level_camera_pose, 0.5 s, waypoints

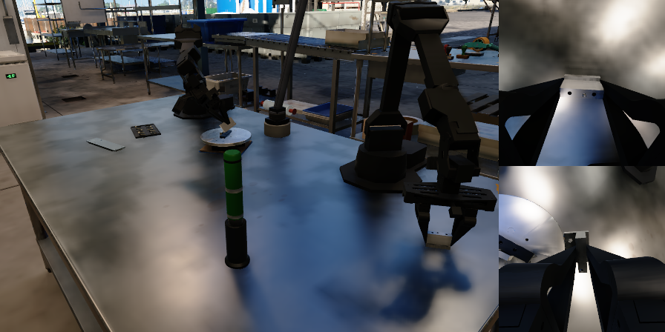R -82 319 1085, 55 82 -16, 27 -36 -89, 9. L 360 420 592, 0 100 0, -96 0 27, 43. Camera 438, -1 40 92, 100 3 0
R479580521555582484527464411009 L590605398500600500404500527043

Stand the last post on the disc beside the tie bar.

R483584543526597498499498400000 L590605398500600500404500527033
